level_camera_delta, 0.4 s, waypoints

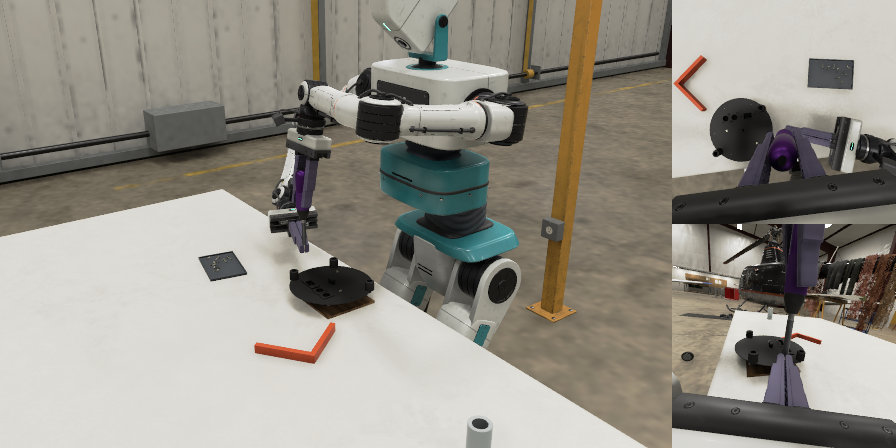R -93 675 1511, 24 15 -96, -97 0 -25, 1. L -93 545 1497, -14 98 -10, -56 0 83, 33. Base. Camera 751, -1 38 93, 100 2 0

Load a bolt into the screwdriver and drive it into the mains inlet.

R500498500499500500499 L501496501500500500490 B500500500
